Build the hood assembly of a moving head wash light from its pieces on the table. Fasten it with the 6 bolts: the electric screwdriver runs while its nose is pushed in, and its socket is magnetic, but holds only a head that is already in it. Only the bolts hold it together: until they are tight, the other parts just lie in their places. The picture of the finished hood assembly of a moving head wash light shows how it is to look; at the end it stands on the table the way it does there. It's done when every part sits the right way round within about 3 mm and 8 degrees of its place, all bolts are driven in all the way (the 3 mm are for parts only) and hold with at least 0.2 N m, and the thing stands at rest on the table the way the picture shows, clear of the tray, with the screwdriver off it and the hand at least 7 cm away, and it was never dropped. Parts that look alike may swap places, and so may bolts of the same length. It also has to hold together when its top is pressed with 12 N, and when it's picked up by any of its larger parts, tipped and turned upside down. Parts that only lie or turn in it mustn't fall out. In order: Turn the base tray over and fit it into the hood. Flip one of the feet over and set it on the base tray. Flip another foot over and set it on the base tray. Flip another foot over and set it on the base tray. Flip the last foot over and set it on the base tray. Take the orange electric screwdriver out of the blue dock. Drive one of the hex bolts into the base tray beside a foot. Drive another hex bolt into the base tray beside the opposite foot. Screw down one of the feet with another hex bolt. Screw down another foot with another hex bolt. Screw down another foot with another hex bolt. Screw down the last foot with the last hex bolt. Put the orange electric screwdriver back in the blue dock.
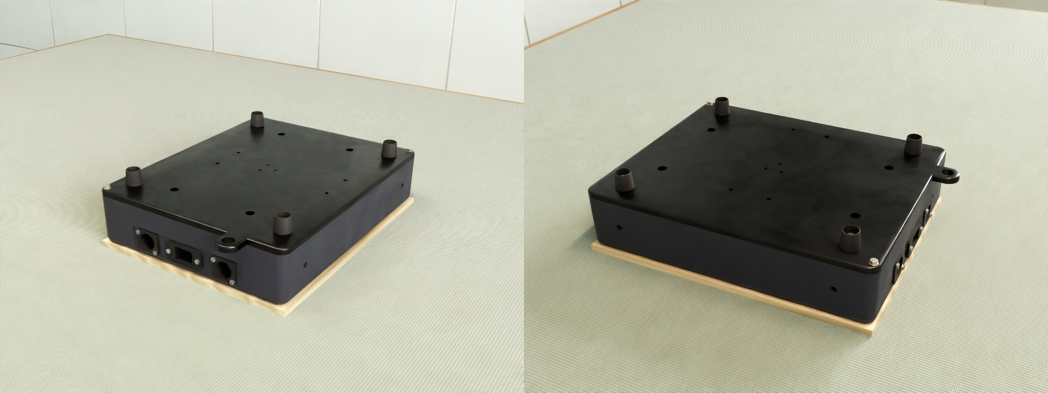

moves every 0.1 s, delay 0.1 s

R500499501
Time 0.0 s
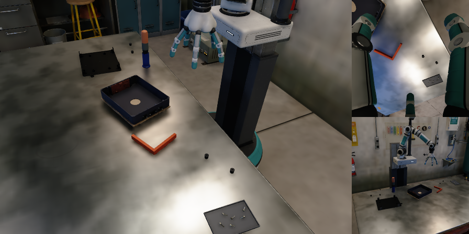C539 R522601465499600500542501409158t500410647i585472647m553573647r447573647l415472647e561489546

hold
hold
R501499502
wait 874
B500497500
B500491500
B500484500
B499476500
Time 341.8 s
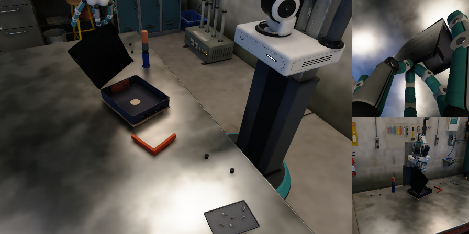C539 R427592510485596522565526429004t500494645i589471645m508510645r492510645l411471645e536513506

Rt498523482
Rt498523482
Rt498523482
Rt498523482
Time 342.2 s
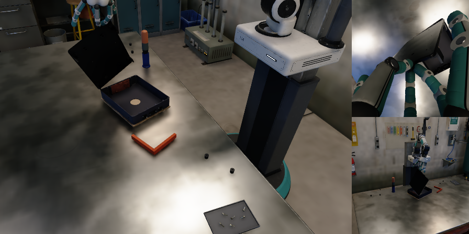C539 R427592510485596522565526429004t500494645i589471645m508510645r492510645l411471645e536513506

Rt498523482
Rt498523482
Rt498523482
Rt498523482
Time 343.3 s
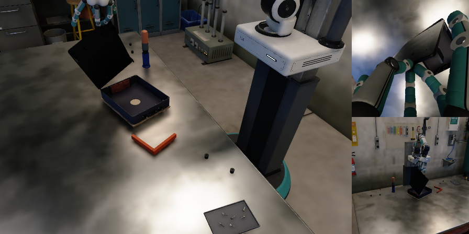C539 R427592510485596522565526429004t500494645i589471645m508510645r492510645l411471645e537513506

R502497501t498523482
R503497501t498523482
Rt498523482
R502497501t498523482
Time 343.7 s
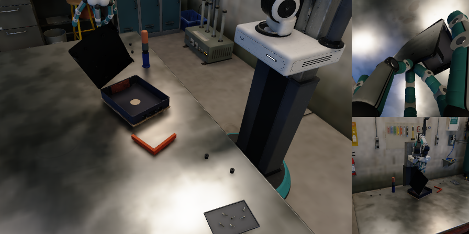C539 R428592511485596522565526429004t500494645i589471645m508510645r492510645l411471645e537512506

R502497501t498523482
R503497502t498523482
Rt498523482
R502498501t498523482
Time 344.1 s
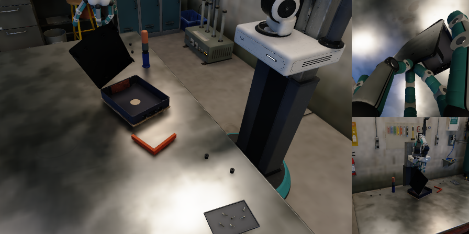C539 R428592511485596522565526429004t500494645i589471645m508510645r492510645l411471645e537512506

R502500500t498523482
R502501500t498523482
R502501501t498523482
R504501504t498523482
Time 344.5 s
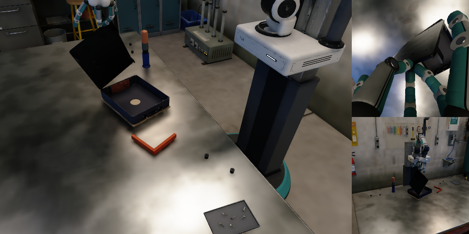C539 R428593511485596522565526429004t500494645i589471645m508510645r492510645l411471645e537512506

R506501507t498523482
R510501513499500500500t498522483
R514503519t498522483
R516504522499500500500t498522483
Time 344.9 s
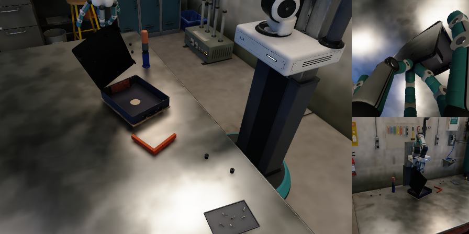C539 R432594516485597521565525429004t500494645i589471645m508510645r492509645l411471645e540509509

R516505523499500500500t498522483r502485492
R517506522499500500500t498523483
R518506521499501500500t498523482
R519507519t498523482r503487493
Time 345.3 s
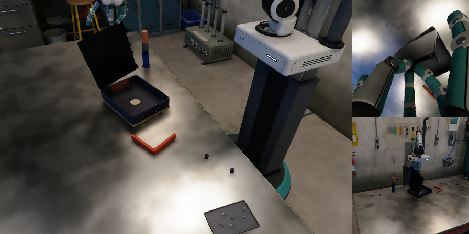C539 R439597526485597519565524428005t500493646i589471645m509509645r491508644l411471645e545504513

R519509519500500500500t498524482
R516508515t498524482m495487492
R512507512t498523482m492499498r506485491
R508502507t499520484m487497494r510484489
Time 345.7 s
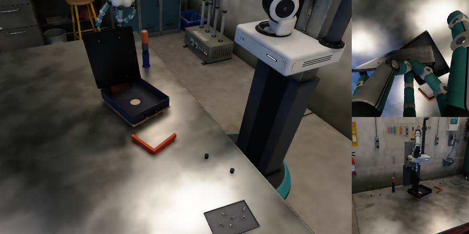C539 R445600532485597518565523428003t500497644i589471645m510499641r488509646l411471645e548502515

R505500503t498519485r513486489
Rt500518487r518488488
hold
Rr519489488
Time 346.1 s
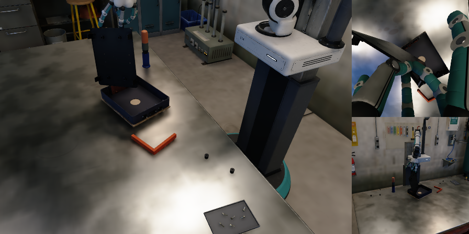C539 R446601533485597518565523428003t500497644i589471645m509501641r485508646l411471645e549501516

hold
Rr516486487
R501498500500500501500r513485488
Rr512484488
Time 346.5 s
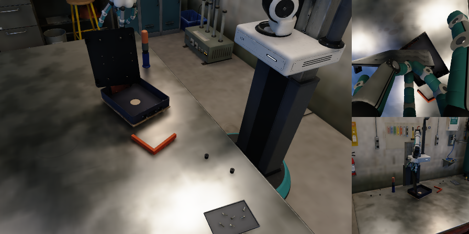C539 R446601533485597518565524428001t500497644i589471645m509501641r489510646l411471645e549501515

hold
hold
hold
hold
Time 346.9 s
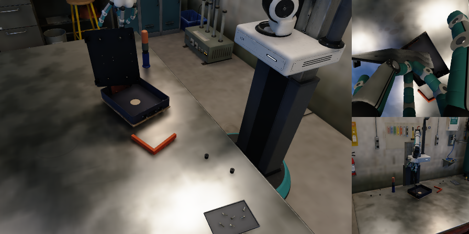C539 R446601533484597518565524428001t500497644i589471645m509501641r488509646l411471645e549501516

Rr512484488
hold
Rt501518486
Rt501518486r512484488
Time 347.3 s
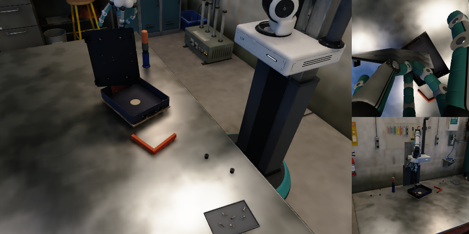C539 R446601533484597518565524428002t500497644i589471645m509501641r488509646l411471645e549501516

Rt501518486
Rt501518486r511484488
Rt501518486r511483488
Rt501518486
Rt501518486
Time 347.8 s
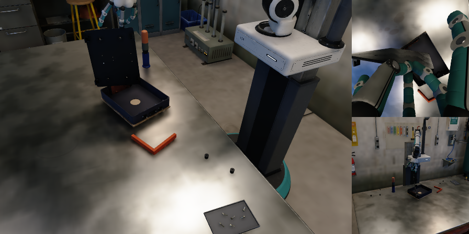C539 R446601533484597518565524428002t500497644i589471645m509501641r488509646l411471645e549501516

Rt501518486
Rt501518486
Rt502518486
Rt502518486
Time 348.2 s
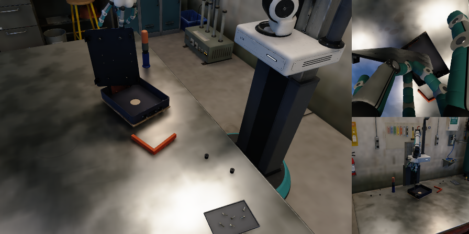C539 R446601533484597518565524428002t500497644i589471645m509501641r487509646l411471645e549501516

Rt502518486r511483488
Rt502518486
Rt502518486
Rt502518486
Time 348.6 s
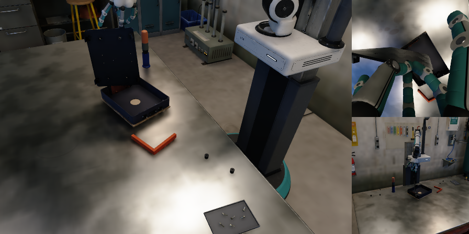C539 R446601533484597518565524428002t500497644i589471645m509501641r487508646l411471645e549501516

Rt502518486
Rt502518486
Rt502518486
Rt502518486r511483488
Rt502518486
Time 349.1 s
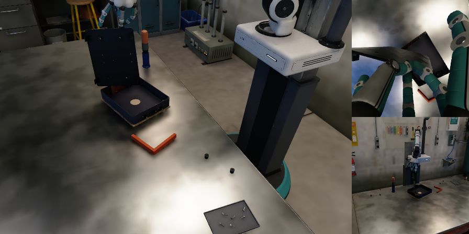C539 R446601533484597518565524428002t500497644i589471645m509501641r486508646l411471645e549501516

Rt502518486
Rt502518486
Rt502518486
Rt502518486
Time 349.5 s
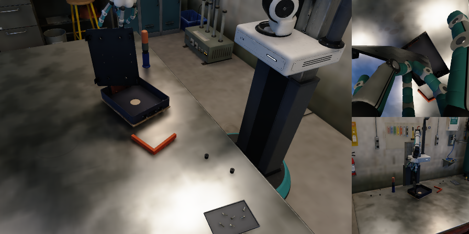C539 R446601533484597518565524428002t500497644i589471645m509501641r486508646l411471645e549501516

Rt502518486
Rt502518486
Rt502518486
Rt502518486
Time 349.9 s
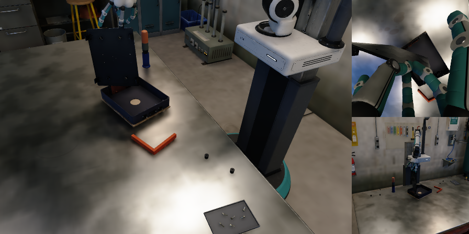C539 R446601533484597518565524428002t500497644i589471645m509501641r485507646l411471645e549501516

Rt502518486
Rt502518486
Rt502518486
Rt502518486
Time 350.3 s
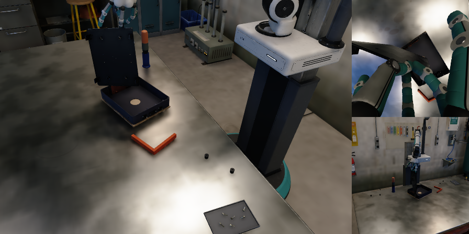C539 R446601533484597518565524428002t500497644i589471645m509501641r485507646l411471645e549501516

Rt502518486r513485488
Rt502518486
Rr519488488
hold
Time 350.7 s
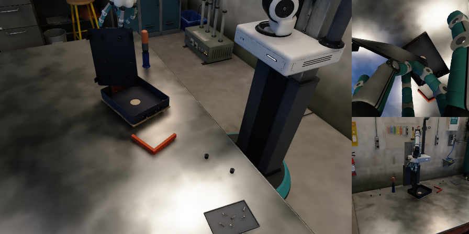C539 R446601533484597518565524428003t500497644i589471645m509501641r485507646l411471645e549501516

hold
hold
Rr517487487
Rr515485487
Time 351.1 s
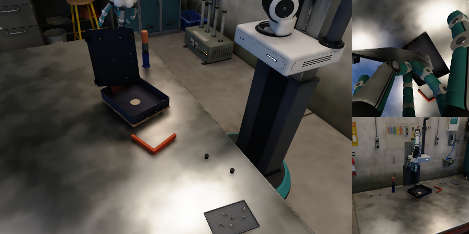C539 R446601533484597518565524428002t500497644i589471645m509501641r488509646l411471645e550501516

Rr514485487
hold
Rr514485487
hold
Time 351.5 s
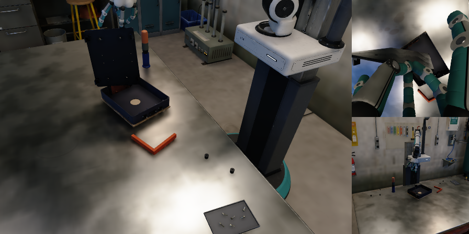C539 R446601533484597518565524428002t500497644i589471645m509501641r488509646l411471645e550501516

Rr513484487
Rt501518486
Rt501518486
Rt501518486
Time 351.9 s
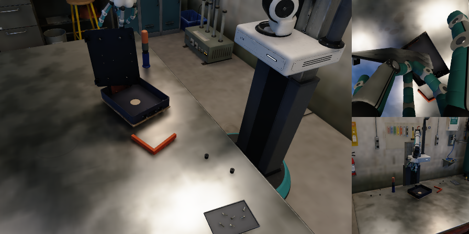C539 R446601533484597518565524428002t500497644i589471645m509501641r487509646l411471645e549501516

Rt501518486
Rt501518486r512484487
Rt501518486
Rt501518486
Rt501518486
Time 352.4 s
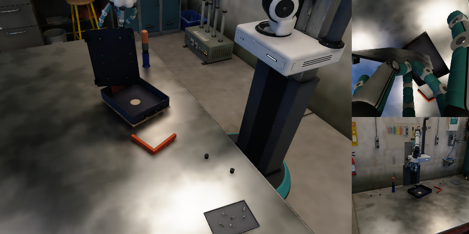C539 R446601533484597518565524428002t500497644i589471645m509501641r487508646l411471645e549501516

Rt501518486r512484488
Rt502518486
Rt502518486
Rt502518486
Rt502518486
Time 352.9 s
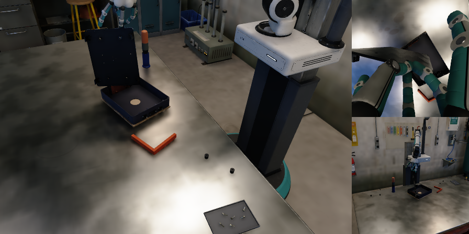C539 R446601533484597518565524428002t500497644i589471645m509501641r487508646l411471645e549501516

Rt502518486
Rt502518486
Rt502518486
Rt502518486
Rt502518486
Rt502518486
Rt502518486
Rt502518486r512484487
Rt502518486
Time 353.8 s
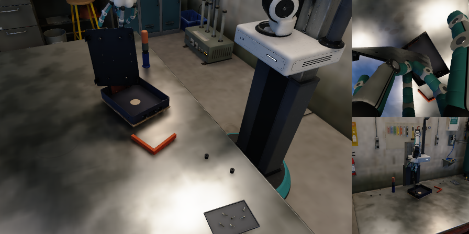C539 R446601533484597518565524428002t500497644i589471645m509501641r486508646l411471645e549501516

Rt502518486r511484488
Rt502518486
Rt502518486
Rt502518486r512484488
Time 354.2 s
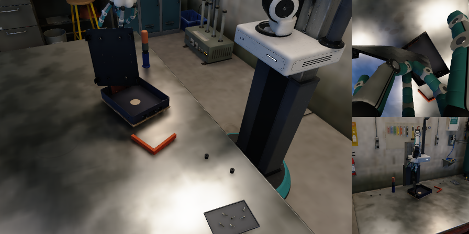C539 R446601533484597518565524428002t500497644i589471645m509501641r486507646l411471645e549501516

Rt502518486
Rt502518486
Rt502518486
Rr519489488
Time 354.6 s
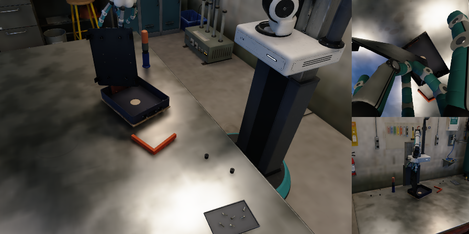C539 R446601533484597518565524428003t500497644i589471645m509501641r485507646l411471645e549501516

Rr519489488
hold
hold
hold
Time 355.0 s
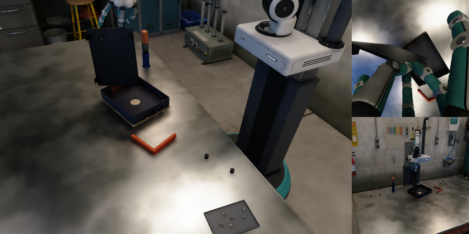C539 R446601533484597518565524428002t500497644i589471645m509501641r486508646l411471645e550500516

Rr517487488
hold
Rr515485487
hold
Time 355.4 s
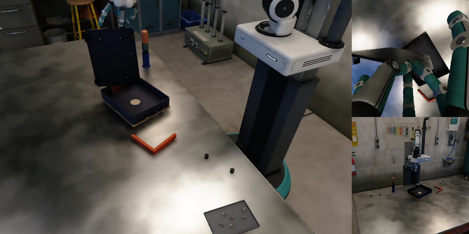C539 R446601533484597518565524428002t500497644i589471645m509501641r487509646l411471645e550500516

hold
hold
Rr514485487
hold
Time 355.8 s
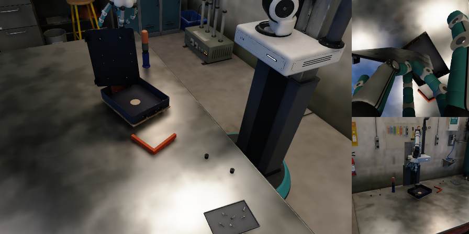C539 R446601533484597518565524428002t500497644i589471645m509501641r487508646l411471645e550501516

hold
Rt501518487r514485488
Rt501518487
Rt501518486
Rt501518486
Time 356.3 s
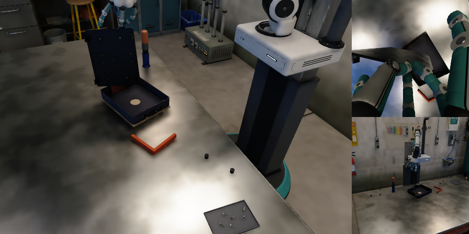C539 R446601533484597518565524428002t500497644i589471645m509501641r487508646l411471645e550501516

Rt501518486
Rt501518486
Rt501518486
Rt501518486r513484487
Rt501518486
Rt501518486r513484488
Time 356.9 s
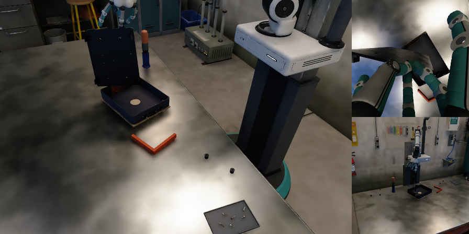C539 R446601533484597518565524428002t500497644i589471645m509501641r486508646l411471645e550501516

Rt501518486
Rt501518486
Rt502518486
Rt502518486
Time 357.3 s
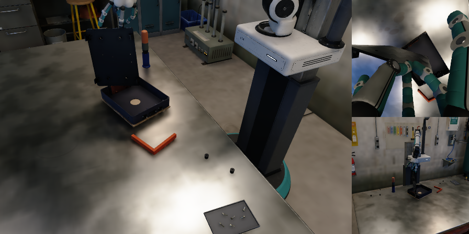C539 R446601533484597518565524428002t500497644i589471645m509501641r486508646l411471645e550501516

Rt502518486
Rt502518486
Rt502518486
Rt502518486
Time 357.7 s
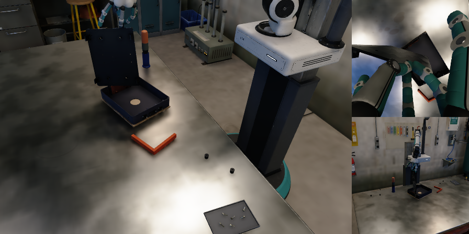C539 R446601533484597518565524428002t500497644i589471645m509501641r486508646l411471645e549501516

Rt502518486
Rt502518486
Rt502518486
Rt502518486
Rt502518486
Rt502518486
Rt502518486
Rt502518486
Rt502518486r513484487
Rt502518486
Rt502518486
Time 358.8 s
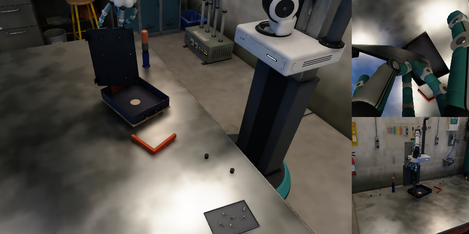C539 R446601533484597518565524428002t500497644i589471645m509501641r486508646l411471645e549501516

Rt502518486
Rt502518486r513485488
Rt502518486
Rt502518486r514485488
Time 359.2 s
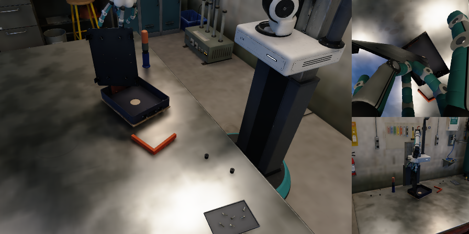C539 R446601533484597518565524428002t500497644i589471645m509501641r485507646l411471645e549501516

Rt502518486
Rr519488488
hold
hold
